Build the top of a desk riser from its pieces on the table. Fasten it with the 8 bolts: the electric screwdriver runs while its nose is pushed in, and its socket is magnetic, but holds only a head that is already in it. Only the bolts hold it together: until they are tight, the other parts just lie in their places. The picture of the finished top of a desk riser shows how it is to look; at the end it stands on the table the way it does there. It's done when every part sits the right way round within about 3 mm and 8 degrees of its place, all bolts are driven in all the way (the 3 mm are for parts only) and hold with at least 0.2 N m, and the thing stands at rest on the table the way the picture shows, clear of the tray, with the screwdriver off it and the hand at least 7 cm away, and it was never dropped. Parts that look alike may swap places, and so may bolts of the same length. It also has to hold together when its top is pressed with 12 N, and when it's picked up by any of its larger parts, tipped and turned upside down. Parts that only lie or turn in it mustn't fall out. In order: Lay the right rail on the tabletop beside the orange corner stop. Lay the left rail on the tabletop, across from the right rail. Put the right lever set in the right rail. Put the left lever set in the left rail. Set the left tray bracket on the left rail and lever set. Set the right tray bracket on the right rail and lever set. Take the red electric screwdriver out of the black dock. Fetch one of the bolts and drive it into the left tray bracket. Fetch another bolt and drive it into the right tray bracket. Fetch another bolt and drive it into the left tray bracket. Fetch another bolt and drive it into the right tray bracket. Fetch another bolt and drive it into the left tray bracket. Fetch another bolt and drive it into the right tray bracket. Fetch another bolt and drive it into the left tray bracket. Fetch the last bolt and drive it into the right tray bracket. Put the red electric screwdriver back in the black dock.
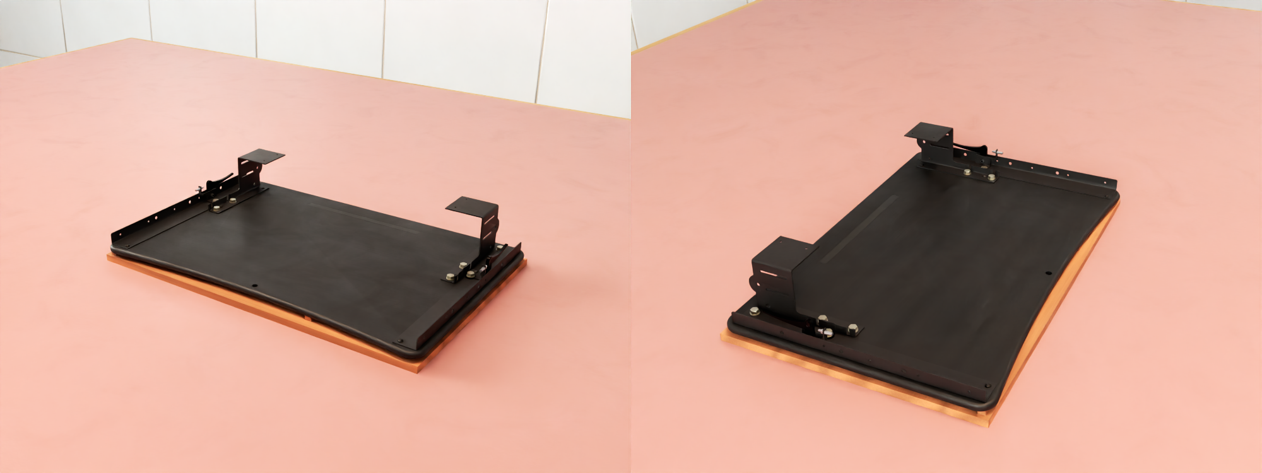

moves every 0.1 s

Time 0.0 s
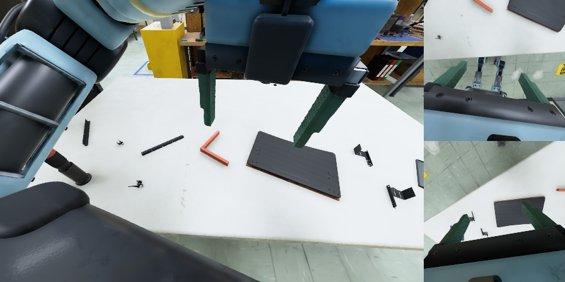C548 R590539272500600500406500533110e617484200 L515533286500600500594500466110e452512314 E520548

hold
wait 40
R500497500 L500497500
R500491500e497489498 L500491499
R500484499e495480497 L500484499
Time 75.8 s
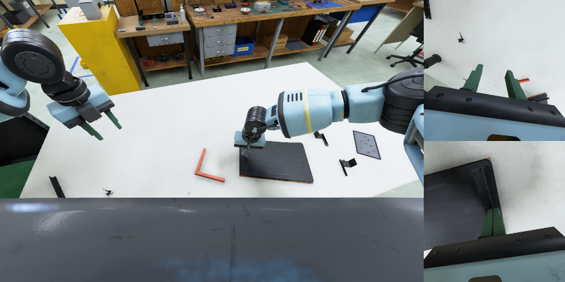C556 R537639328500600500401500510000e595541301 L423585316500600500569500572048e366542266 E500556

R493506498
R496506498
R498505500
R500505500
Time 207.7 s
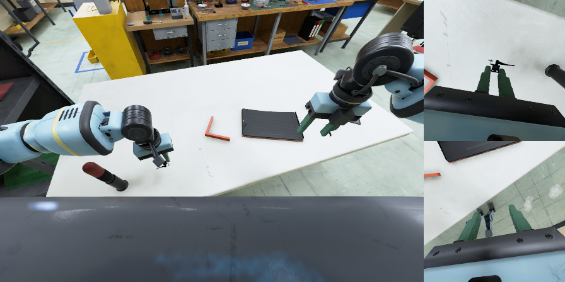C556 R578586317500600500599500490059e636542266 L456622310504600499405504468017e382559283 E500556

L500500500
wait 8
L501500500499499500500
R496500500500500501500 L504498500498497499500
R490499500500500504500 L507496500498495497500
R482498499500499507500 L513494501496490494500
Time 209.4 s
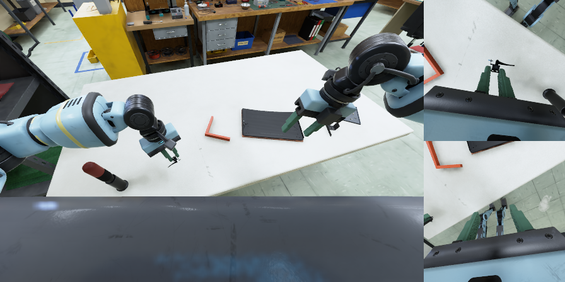C556 R562585317480598501598520493060e634542269 L468616312522597490421512440017e385560285 E500556

R464498500500499515497 L529487503490478488500
R464495499501498515500 L529484504491478488500
R463495499501498515497 L528485503491478488500
R463496499501498514500 L527485504491478487500
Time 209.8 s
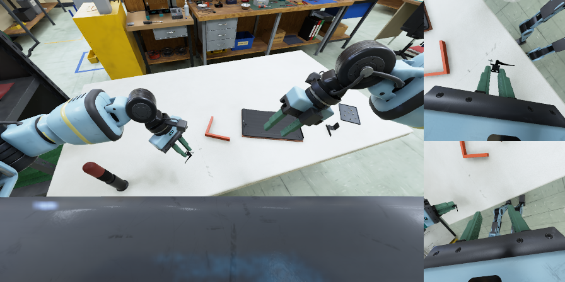C556 R546583316458591501591542495054e632545272 L480610313543589487449513415017e387563286 E500556

R464497499501498514500 L527485506491478487500
R464497498501498515500 L527485507491478488500
R465496499501498515500 L527486507491479489500e504505502
R466498499501499513500 L525487506493481490500
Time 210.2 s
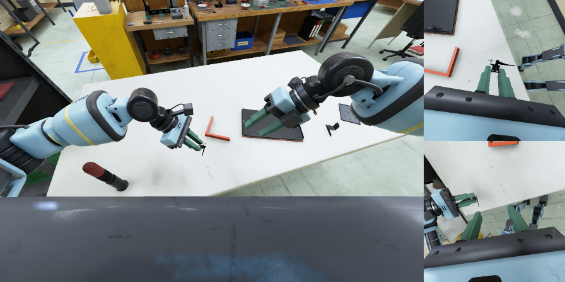C556 R530581316440580500580560499054e629550276 L492603316562578493482506402017e389566286 E500556

R467502499500499511503 L520489505494484491500
R469507499500499509500 L513492503495489493500
R472513499501499505497 L507496501497494496500
R477516500501500502500 L504498500499497498500
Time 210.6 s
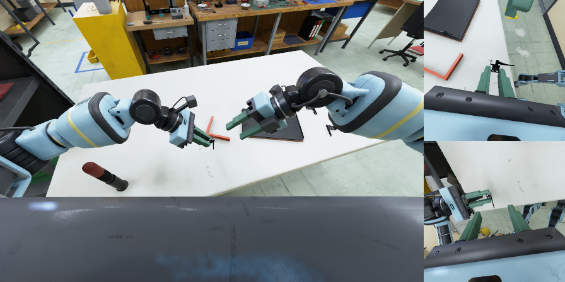C556 R516584315430571500571570501052e623556281 L499599317570571499500499400017e390568286 E500556

R482516500e489506509
R488513500 L500500500
R493508500
R496504500
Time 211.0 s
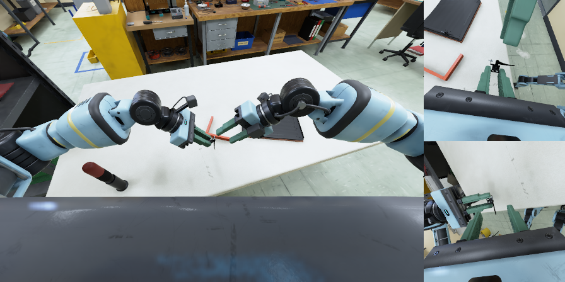C556 R510590315430571500571570500052e619558284 L499599317571571500501499400017e390568286 E500556

hold
hold
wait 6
R500501500500500500492
R498502500
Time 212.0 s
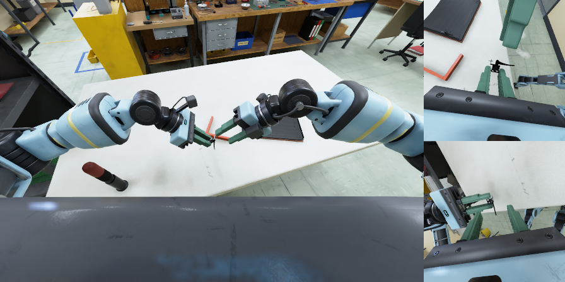C556 R510590315430571500571570500052e619559284 L499599317571571500500499400017e390568286 E500556

R496504500499500500475
R492507501
R490510501500500500483
R489510500
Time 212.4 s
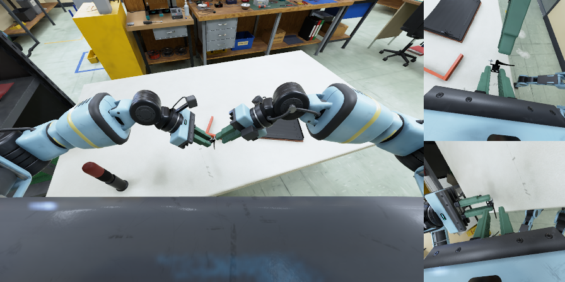C556 R507593316430571500571570500013e616560285 L499599317571571500500499400017e390568286 E500556

R490509500
R492507500
R495505500
R497503500
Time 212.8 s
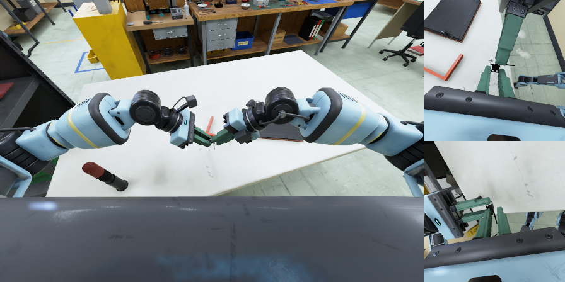C556 R503596316430571500571570500013e614562287 L499599317571571500500499400017e390568286 E500556

R498502500
hold
R499500500
R500500500500500500487
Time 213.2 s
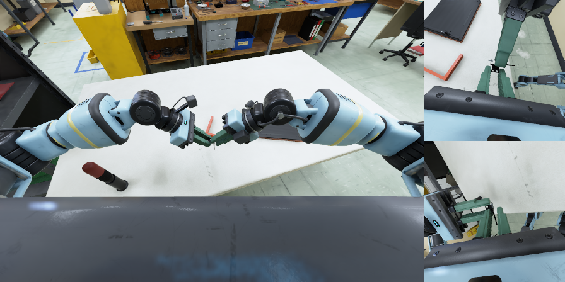C556 R503597316430571500571570500013e613563287 L499599317571571500500499400017e390568286 E500556

hold
hold
R500500500
hold
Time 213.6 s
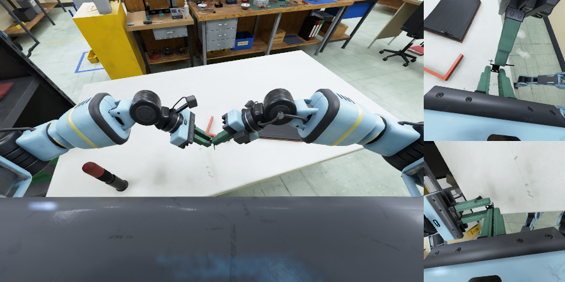C556 R503597316429571500571571500001e613563287 L499599317571571500500499400017e390568286 E500556

hold
hold
hold
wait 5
L500500500500500500510
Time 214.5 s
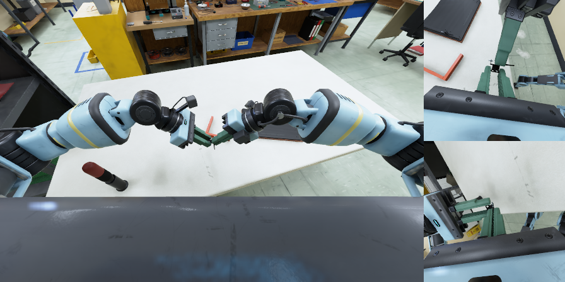C556 R503597316429571500571571500001e613563287 L499599317571571500500499400017e390568286 E500556

hold
hold
hold
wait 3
L499499500
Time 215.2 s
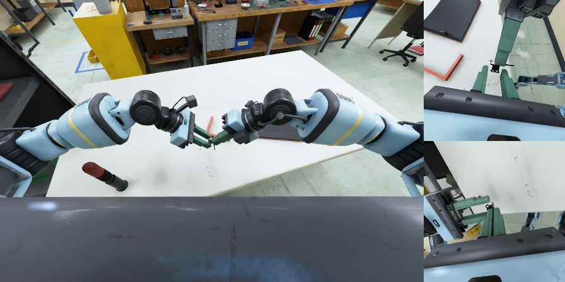C556 R503597316430571500571570500001e613563287 L499599317571571500500499400027e390568286 E500556

L498498500500500500507
L494495501
L490492501500500501513
L482491500500500504500
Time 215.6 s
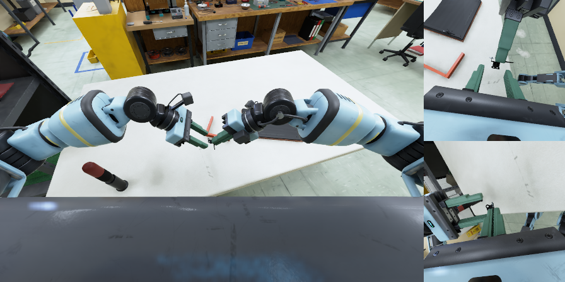C556 R503597316430571500571570500001e613563287 L496597317570572500500499400042e389567285 E500556

L473490500500500506504
L463490500500500509500
L457491499500500512500e481477490
R503503502500500497500 L453493500500500515500
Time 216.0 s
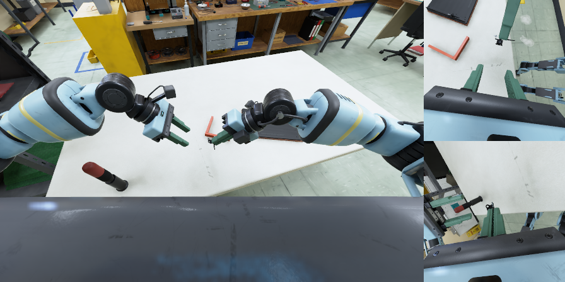C556 R503597316430571500571570500001e613563287 L479592318558582501501500400046e381559281 E500556

R507506504499501494500 L450495500500500516500
R512512506499501489500 L449495500499500516500
R517518509499502484500 L448495500499501516500
R523522512499503479500 L448495500499500517500
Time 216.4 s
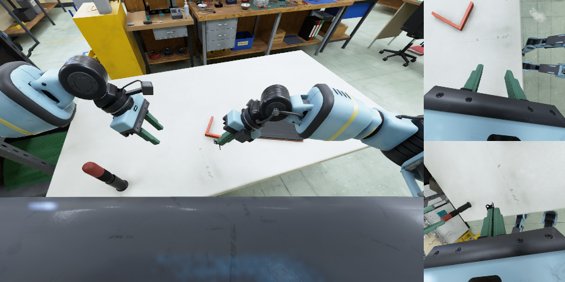C556 R509603319445584500584555497001e612560289 L456590317537593500500500400046e374551275 E500556

R527524514499503476500 L448495500500500517500
R528524514499503474500e484485514 L449495500500500516500e489485486
R529524513499503474500 L450493499499500516500
R526521512499503477500 L455493499500500515500
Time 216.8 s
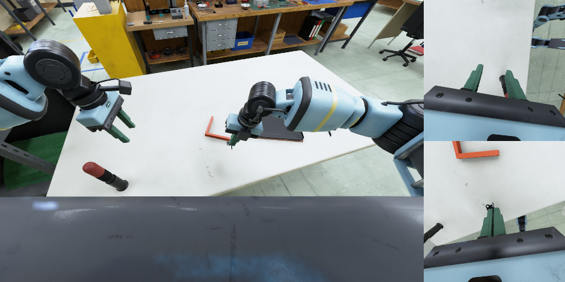C556 R520613325476597500597524493001e605555295 L436588317516599500501500400046e368545269 E500556

R522517510499503480500 L463496499500500513500
R516511508500502485500 L473497499499500509500
R510507505500501491500 L483498499500500506500
R505503503500500496500 L492499500
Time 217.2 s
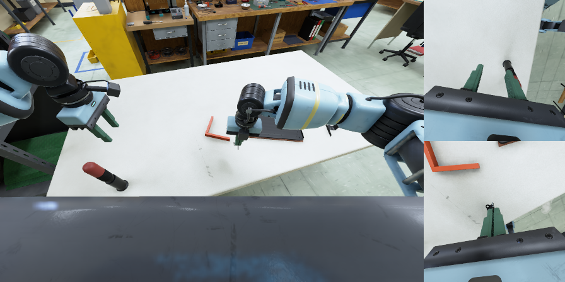C556 R528619328499600500599501489001e599553298 L424586317501600500501500400046e366544266 E500556

L498500500
hold
hold
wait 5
B502498500
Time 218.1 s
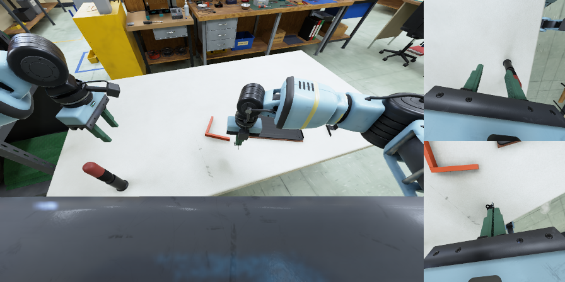C556 R528619328500600500599500490001e599553298 L423586317501600500501500400046e366544266 E500556

B505494500
B508488500
B512482500
B516477500
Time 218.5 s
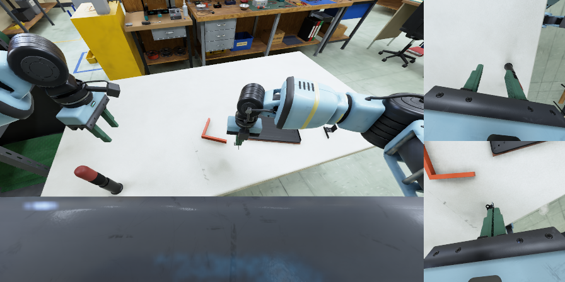C556 R528619328500600500599500490001e598553298 L424586317501600500501500400046e365544265 E500556

B519474500
B521471500
B523468500
B524465500
